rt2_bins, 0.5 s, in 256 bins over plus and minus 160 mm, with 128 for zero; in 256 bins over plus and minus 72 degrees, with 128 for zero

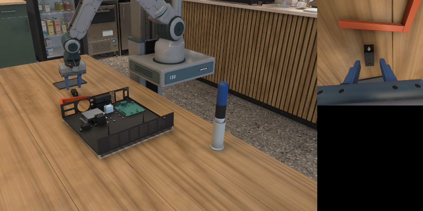R -92 -449 806, -27 3 -96, -12 -99 1, 43. Base. Camera 1146 -868 1304, -72 54 -43, 59 81 0

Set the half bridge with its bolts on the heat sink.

0 126 129 109 128 128 124 162 128 128 128
